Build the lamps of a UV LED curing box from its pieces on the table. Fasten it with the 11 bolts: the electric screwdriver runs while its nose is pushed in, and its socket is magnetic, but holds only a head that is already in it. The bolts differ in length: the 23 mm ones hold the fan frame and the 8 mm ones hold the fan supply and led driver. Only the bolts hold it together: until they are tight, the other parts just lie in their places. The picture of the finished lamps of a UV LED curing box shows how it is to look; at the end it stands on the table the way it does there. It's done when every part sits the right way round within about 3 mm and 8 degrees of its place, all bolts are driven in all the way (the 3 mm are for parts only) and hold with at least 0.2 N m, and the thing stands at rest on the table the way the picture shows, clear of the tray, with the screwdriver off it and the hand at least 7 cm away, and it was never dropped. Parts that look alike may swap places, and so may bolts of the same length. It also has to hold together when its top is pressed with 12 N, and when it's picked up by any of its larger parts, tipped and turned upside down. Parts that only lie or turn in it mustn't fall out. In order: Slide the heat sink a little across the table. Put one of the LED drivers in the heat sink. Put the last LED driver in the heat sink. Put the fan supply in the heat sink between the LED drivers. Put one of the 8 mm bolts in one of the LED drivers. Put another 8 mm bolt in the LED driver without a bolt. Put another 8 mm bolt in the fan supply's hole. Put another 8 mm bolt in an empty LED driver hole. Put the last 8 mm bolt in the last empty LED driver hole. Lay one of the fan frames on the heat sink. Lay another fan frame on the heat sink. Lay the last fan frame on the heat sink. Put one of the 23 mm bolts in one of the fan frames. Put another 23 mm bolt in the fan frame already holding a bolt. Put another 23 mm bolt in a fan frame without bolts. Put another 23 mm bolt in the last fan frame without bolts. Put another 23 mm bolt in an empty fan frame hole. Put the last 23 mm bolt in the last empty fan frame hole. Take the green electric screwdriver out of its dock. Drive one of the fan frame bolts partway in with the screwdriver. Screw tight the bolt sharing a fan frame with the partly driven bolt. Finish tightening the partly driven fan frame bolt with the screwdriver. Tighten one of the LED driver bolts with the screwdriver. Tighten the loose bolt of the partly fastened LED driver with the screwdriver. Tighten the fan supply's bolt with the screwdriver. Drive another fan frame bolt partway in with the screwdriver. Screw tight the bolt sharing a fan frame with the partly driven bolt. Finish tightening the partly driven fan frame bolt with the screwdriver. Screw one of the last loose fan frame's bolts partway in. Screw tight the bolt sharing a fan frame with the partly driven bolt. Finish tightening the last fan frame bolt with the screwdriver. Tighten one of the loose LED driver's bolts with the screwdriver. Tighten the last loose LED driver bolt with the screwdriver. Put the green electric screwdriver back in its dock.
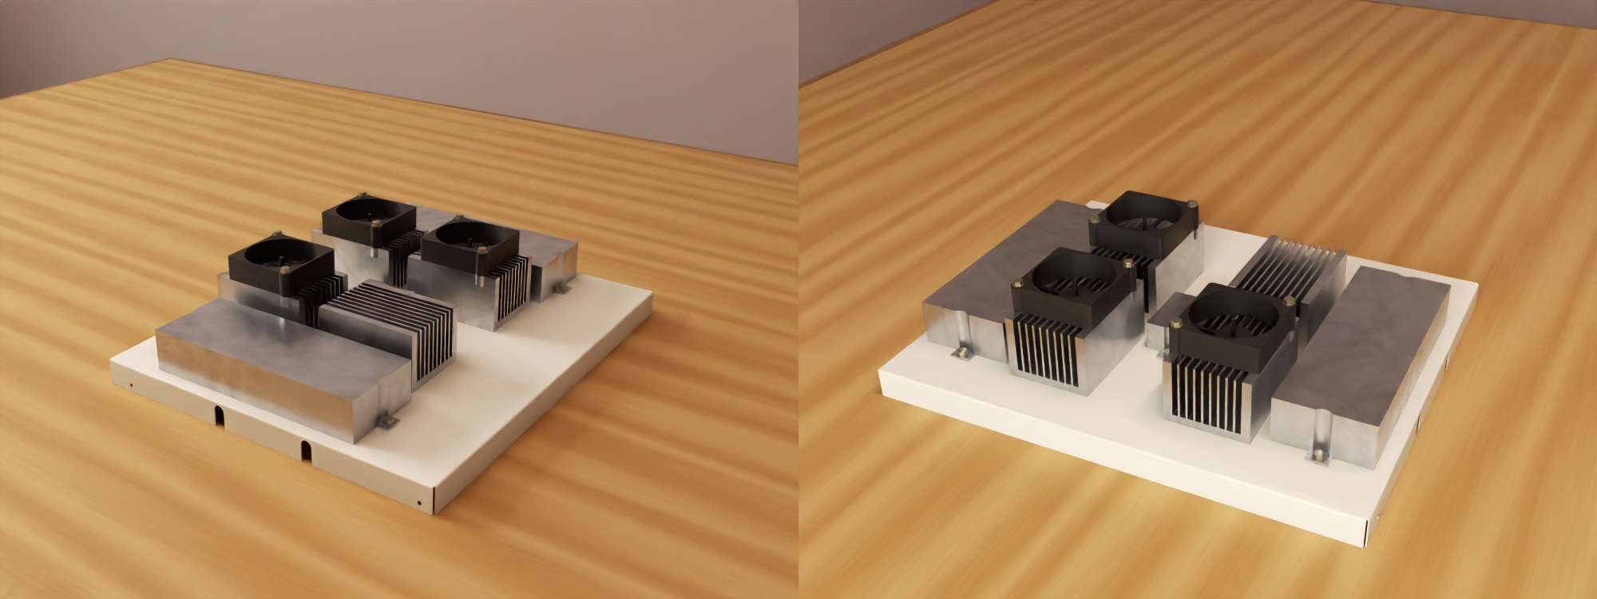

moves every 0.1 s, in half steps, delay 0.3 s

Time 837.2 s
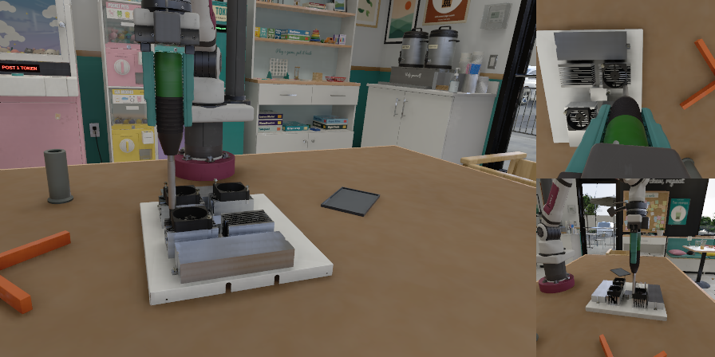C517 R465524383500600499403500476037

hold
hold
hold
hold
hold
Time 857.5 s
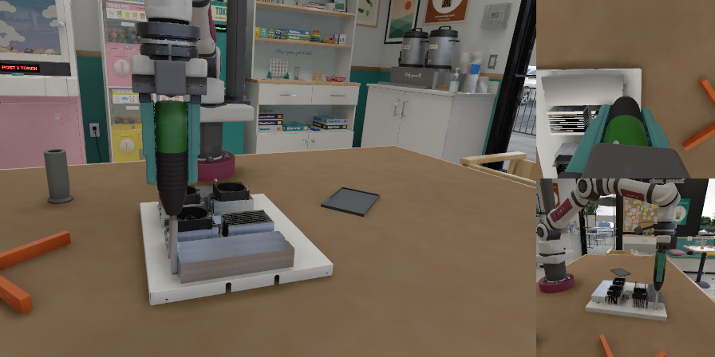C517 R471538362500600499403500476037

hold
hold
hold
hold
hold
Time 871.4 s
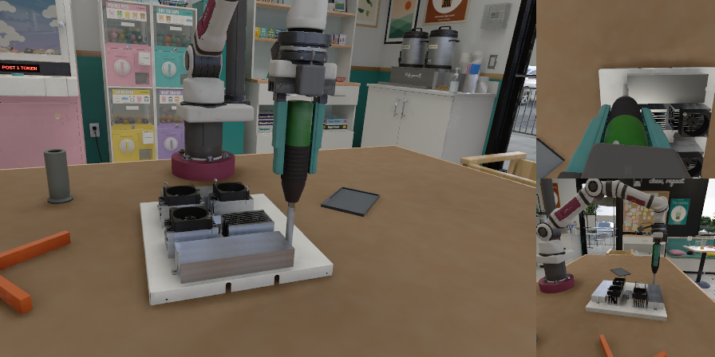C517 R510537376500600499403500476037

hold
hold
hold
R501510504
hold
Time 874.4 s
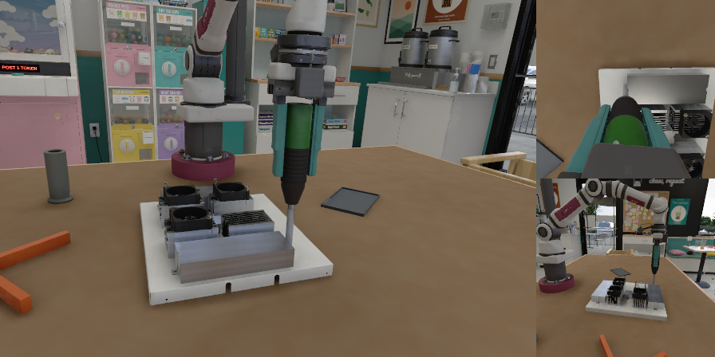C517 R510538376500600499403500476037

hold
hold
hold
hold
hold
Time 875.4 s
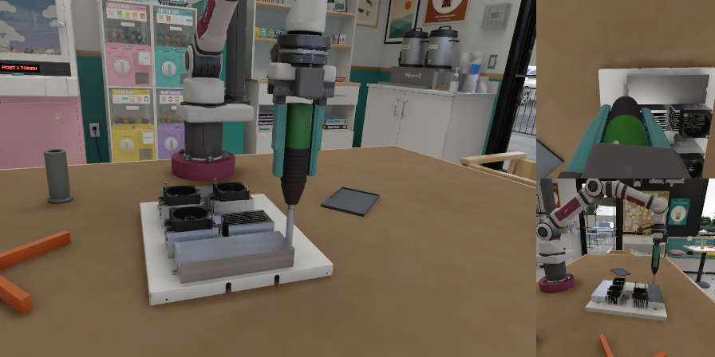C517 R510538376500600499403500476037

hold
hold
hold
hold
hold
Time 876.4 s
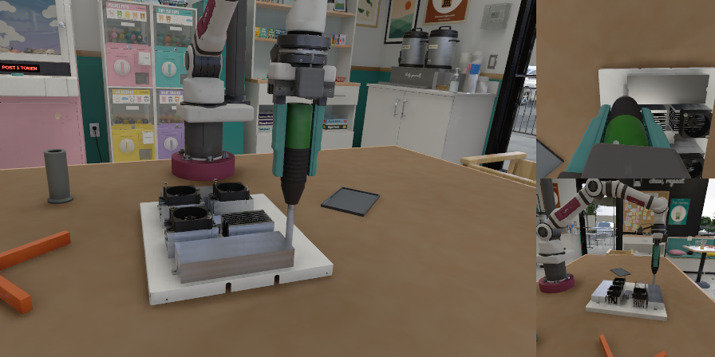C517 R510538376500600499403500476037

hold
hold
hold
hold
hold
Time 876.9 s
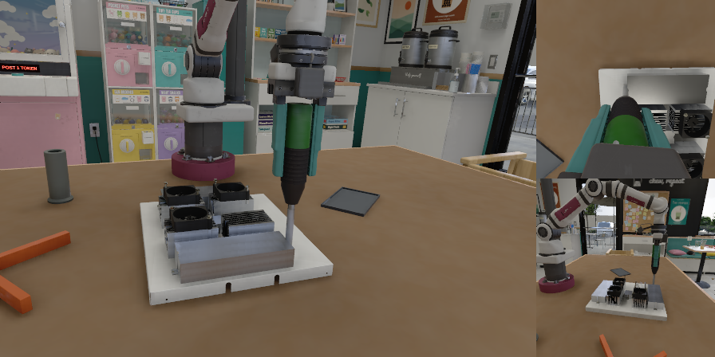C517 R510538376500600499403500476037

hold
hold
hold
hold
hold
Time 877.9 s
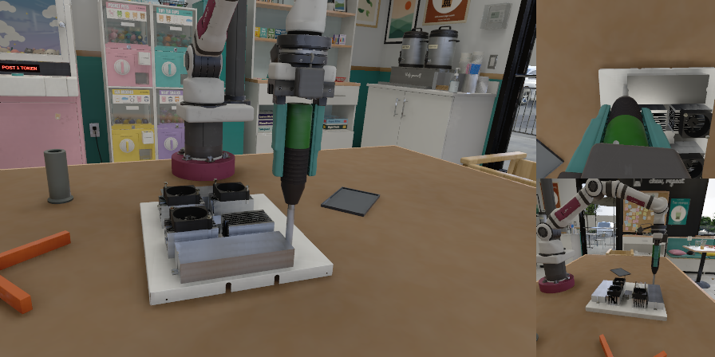C517 R510538376500600499403500476037

hold
hold
hold
hold
hold
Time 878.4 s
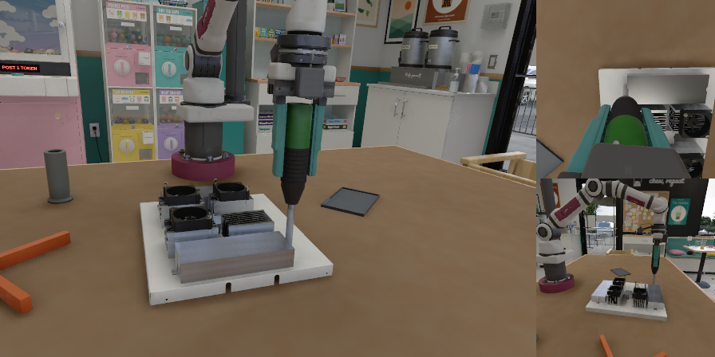C517 R510538376500600499403500476037

hold
hold
hold
hold
R501508502
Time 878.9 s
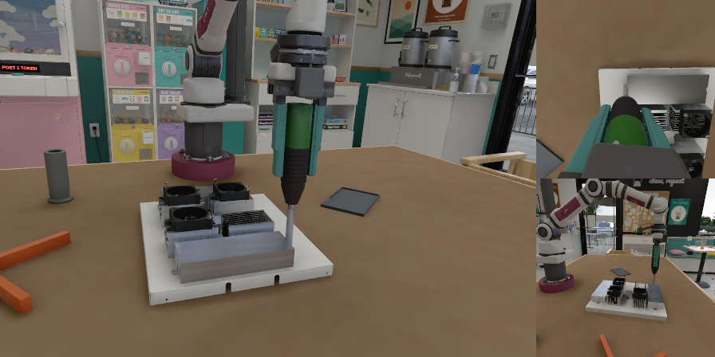C517 R510538376500600499403500476037

R501502504
R501496504
R501492504
R501490502
R502486501
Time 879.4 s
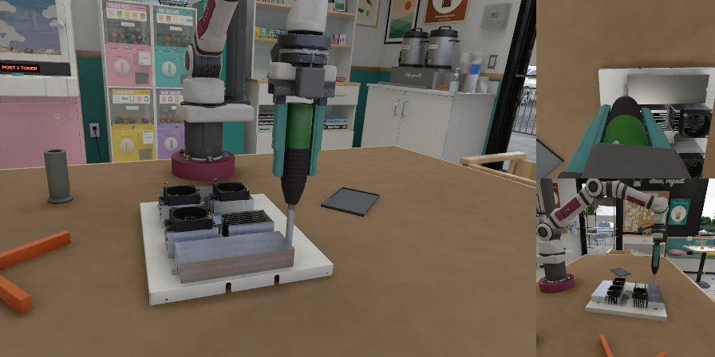C517 R510537376500600499403500476037

R505480503
R510472505502500499500
R513462511504500501500
R508452512509502504500
R490448517514506506500
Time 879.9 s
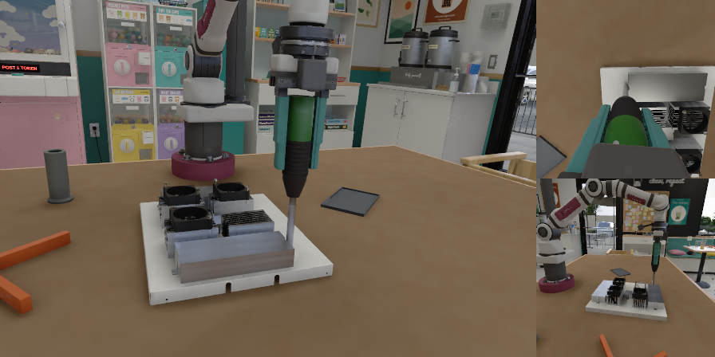C517 R511535376500600500403500476037

R464454521521508509500
R441464525526510509500
R419476529526514509500
R404486529521516507500
R398496529511516503500
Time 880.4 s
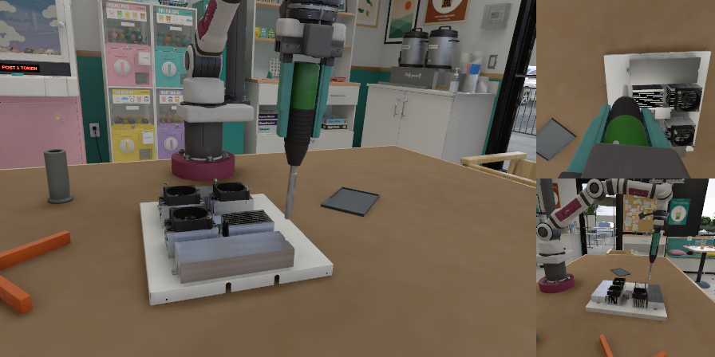C517 R509523380496599510402498479037

R400506529498516501500
R405512525485516500500
R417516522478514496500
R435520519474510497500
R455526517477508498500
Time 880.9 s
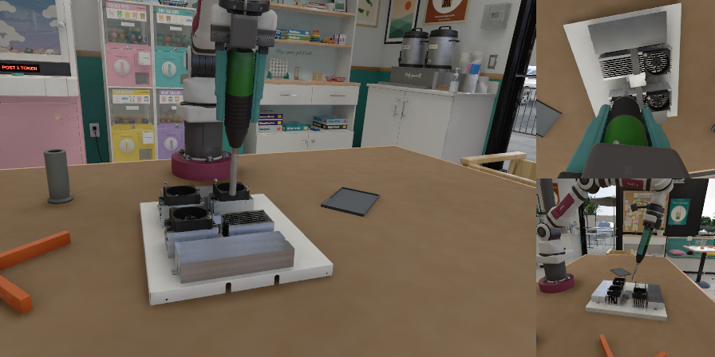C517 R484522388496598521400497494037

R475530515483506499500
R491530513489504499500
R500522508
R504512505
R502504501500500500500
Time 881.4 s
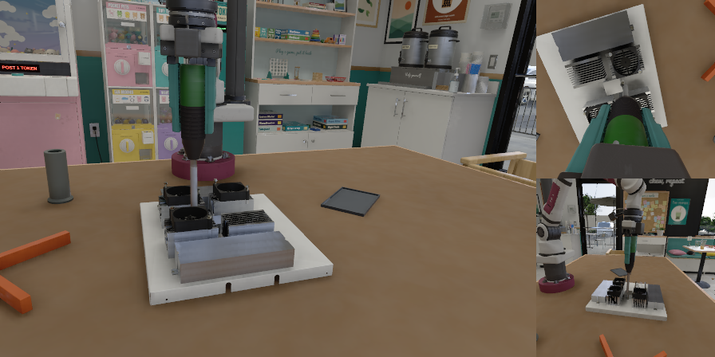C517 R472528392500600503400500502037

hold
hold
hold
hold
hold
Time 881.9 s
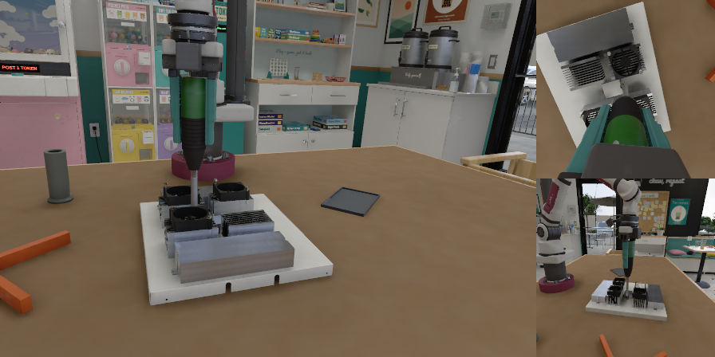C517 R472532393500600500400500502037

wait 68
R501500502
R502502501
R504506499
R506508498
R506508498
R506506500
R504506499
R502506499
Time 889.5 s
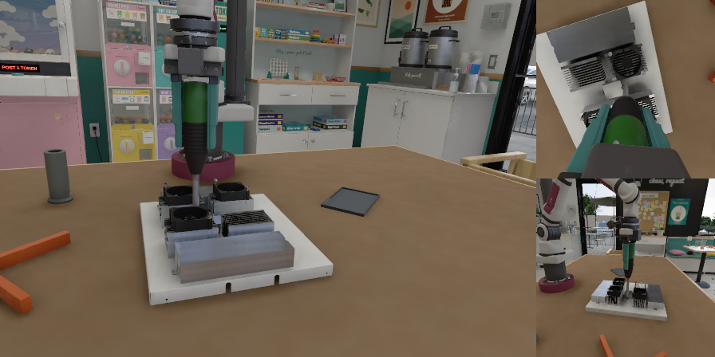C517 R473534393500600500400500502037

R500504500
R500502500
R500504500
R501504502
R499504504
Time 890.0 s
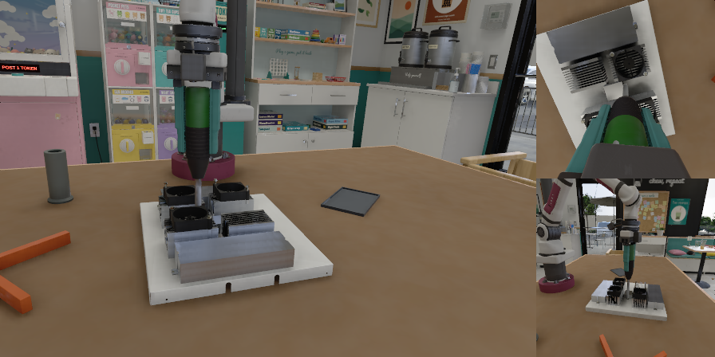C517 R474535393500600500400500502037

R500502506
R499502504
R501504502
R501506502
R499508502
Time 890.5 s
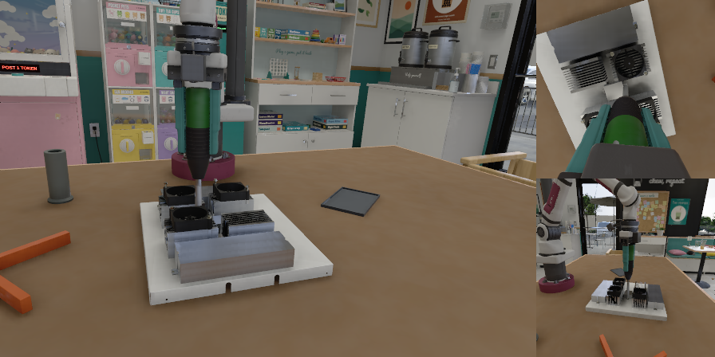C517 R474536394500600499400500502037

R499508502
hold
hold
hold
hold
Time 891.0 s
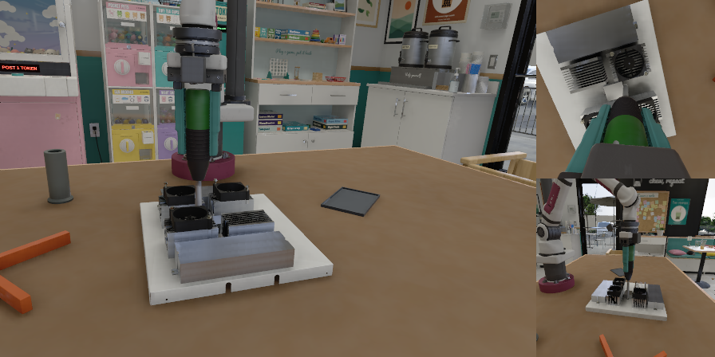C517 R474536394500600499400500502037

R499506502
hold
hold
hold
hold
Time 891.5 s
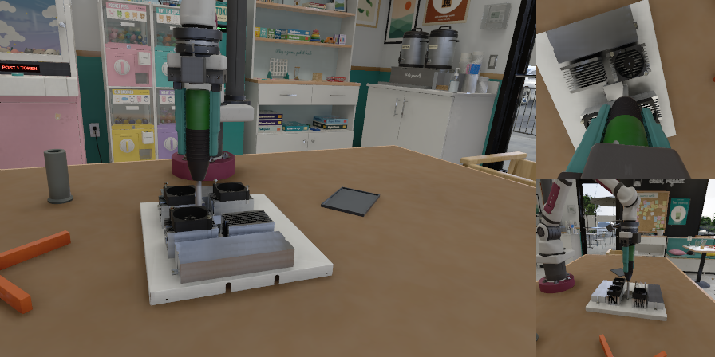C517 R474536394500600499400500502037

hold
hold
hold
hold
hold
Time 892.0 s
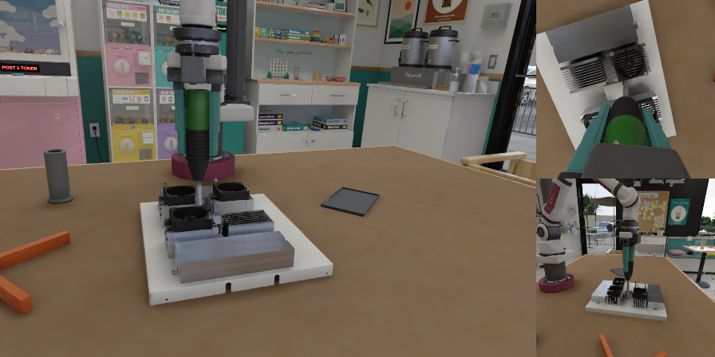C517 R474536394500600499400500502037

hold
hold
hold
hold
hold
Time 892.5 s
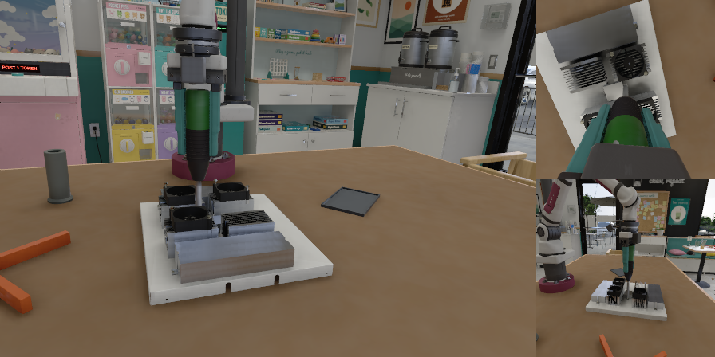C517 R474536394500600499400500502037

hold
hold
hold
hold
hold
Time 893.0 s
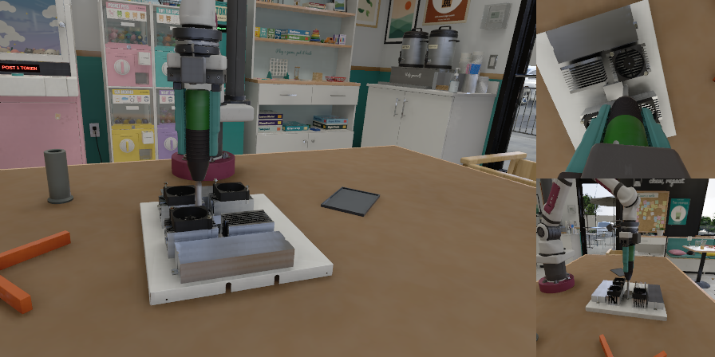C517 R474536394500600499400500502037

hold
hold
hold
R499502502
R499496502
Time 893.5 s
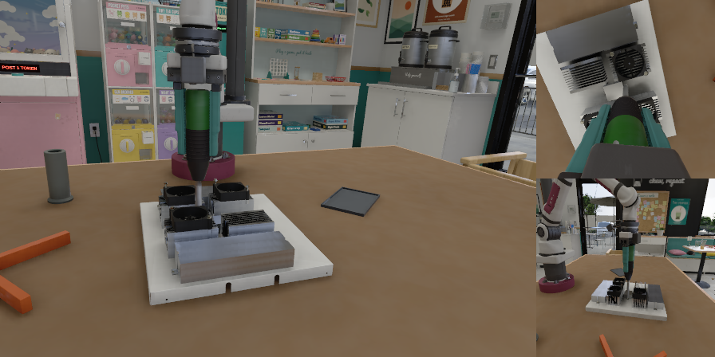C517 R474536394500600499400500502037

R499494502
R499496502
R501496502
hold
hold
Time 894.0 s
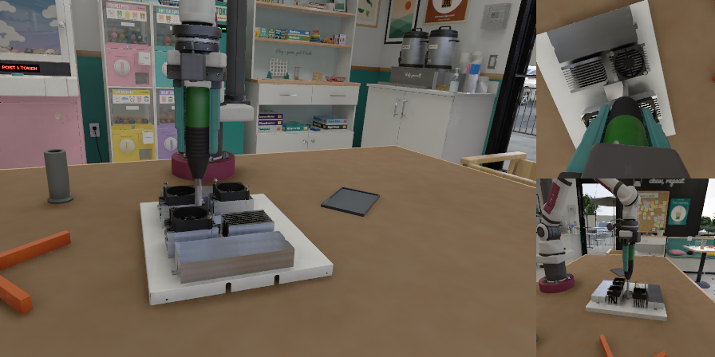C517 R474535394500600499400500502037

R500498500
R500500500
R498502501
R498504501
R500508500
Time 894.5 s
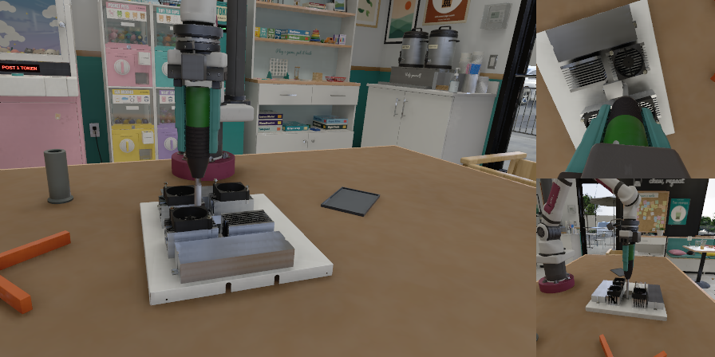C517 R474535394500600500400500502037

R500510500
R500510500
R500510500
hold
hold
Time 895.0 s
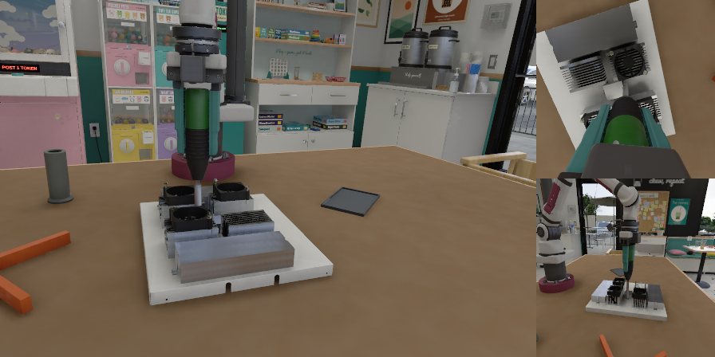C517 R474536394500600500400500502037

hold
hold
hold
hold
R501508502
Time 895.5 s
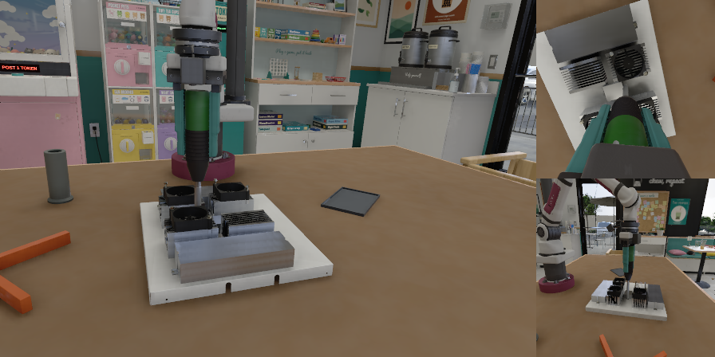C517 R474537394500600500400500502037

hold
hold
hold
hold
hold
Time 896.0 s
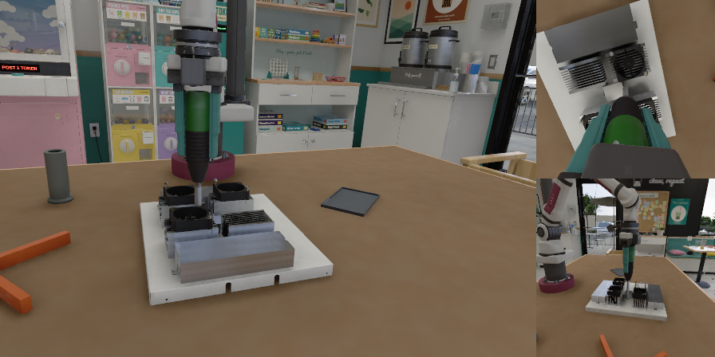C517 R474537394500600500400500502037

hold
hold
hold
hold
hold
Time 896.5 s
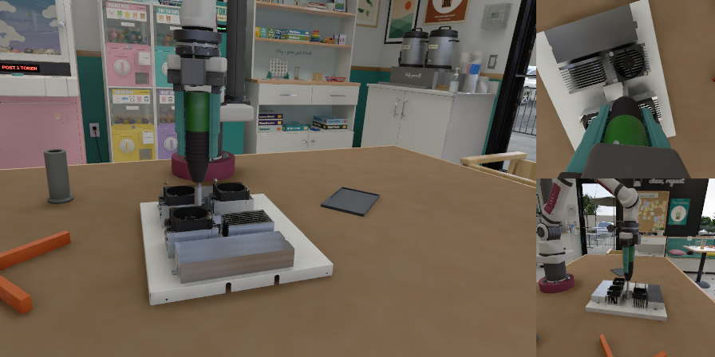C517 R474537394500600500400500502037

R499506502
R499508502
hold
hold
hold
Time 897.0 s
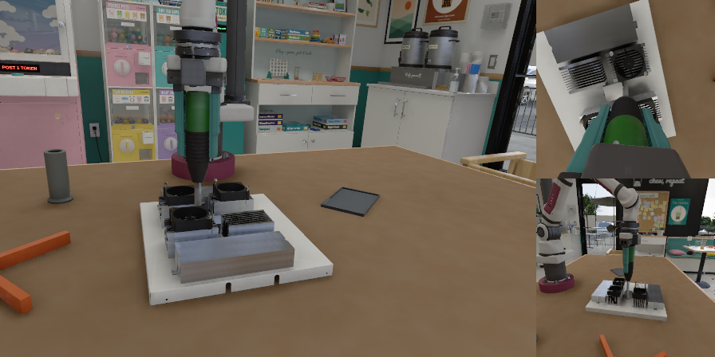C517 R474537394500600500400500502037

hold
hold
hold
R500506500
hold
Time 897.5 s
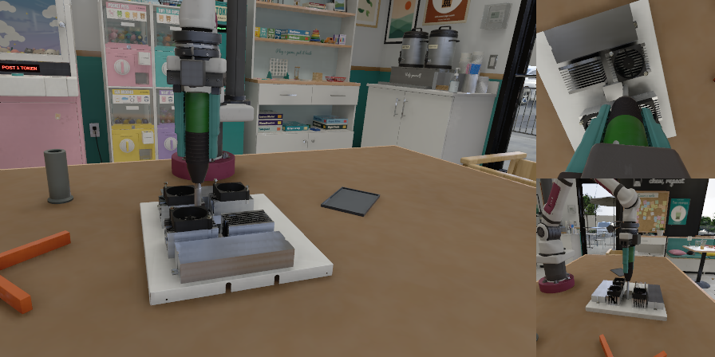C517 R474537394500600500400500502037

hold
R499506502
hold
hold
R501508502
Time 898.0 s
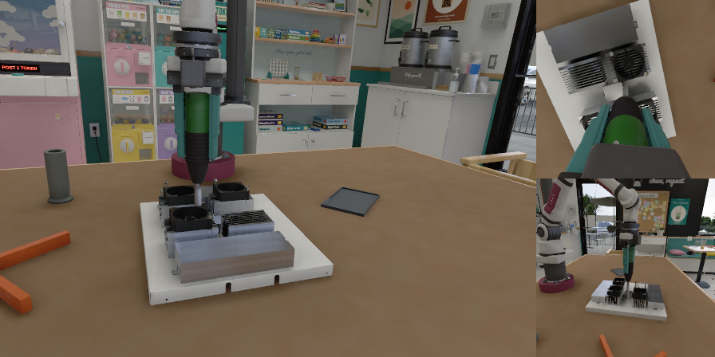C517 R474537394500600500400500502037

hold
R501506502
hold
hold
hold
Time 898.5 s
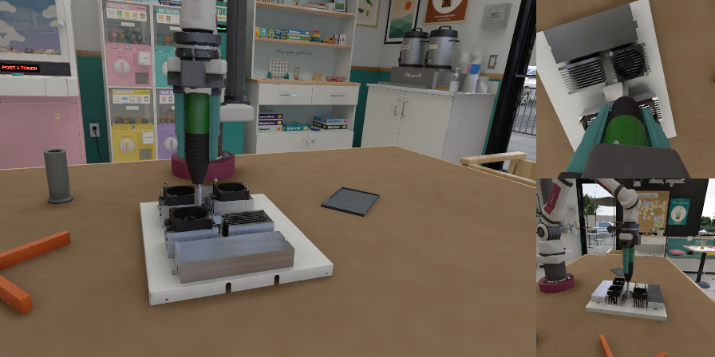C517 R474538394500600500400500502037

R499508502
hold
hold
hold
hold
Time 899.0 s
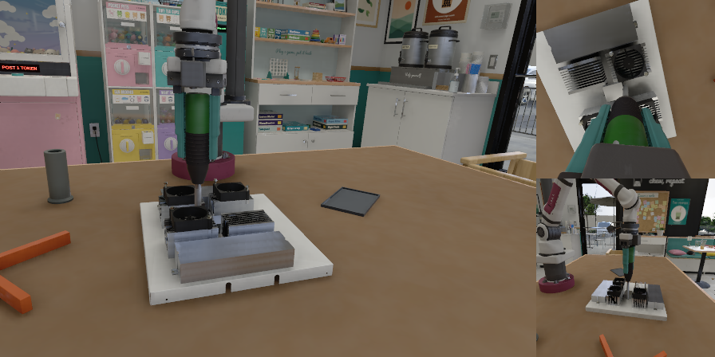C517 R474538394500600500400500502037

hold
hold
hold
hold
hold
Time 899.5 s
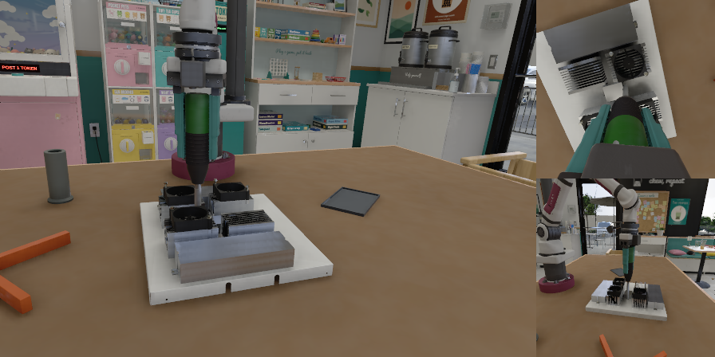C517 R474538394500600500400500502037

hold
hold
hold
hold
hold
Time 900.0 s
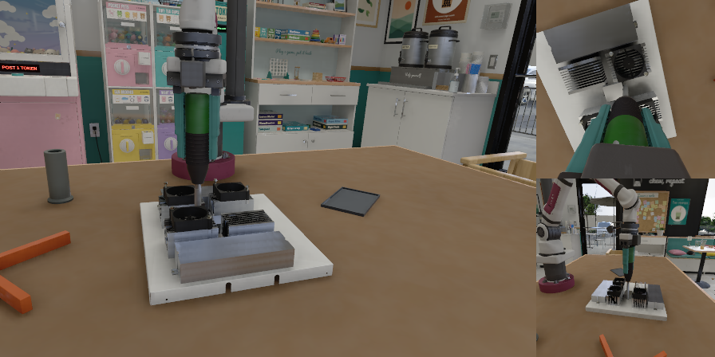C517 R474538394500600500400500502037

hold
hold
hold
hold
hold
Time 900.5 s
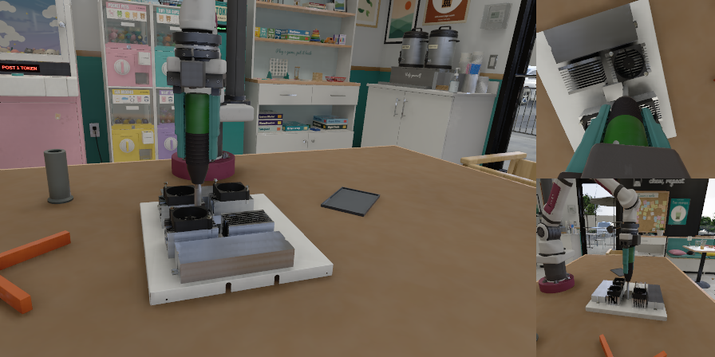C517 R474538394500600500400500502037

hold
hold
hold
hold
hold
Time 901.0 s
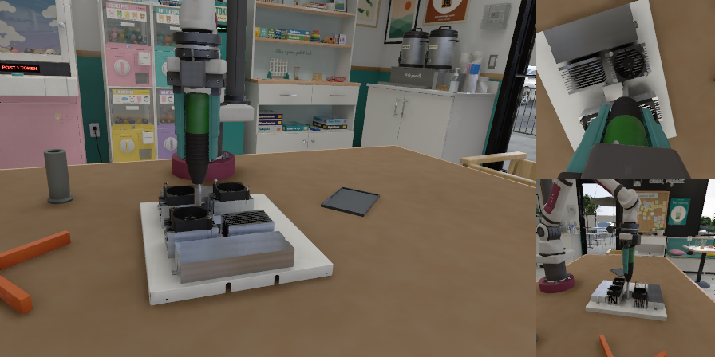C517 R474538394500600500400500502037

hold
hold
hold
hold
hold
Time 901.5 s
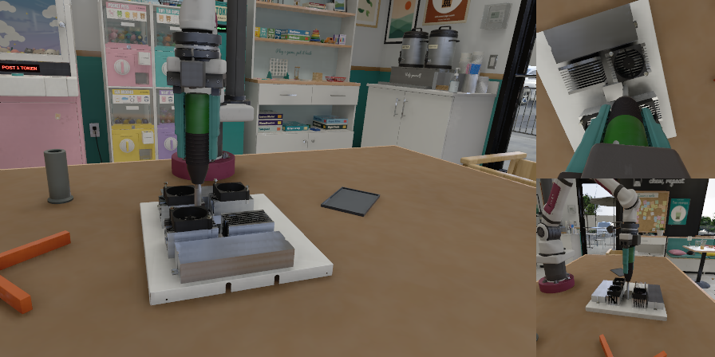C517 R474538394500600500400500502037

hold
hold
hold
hold
hold
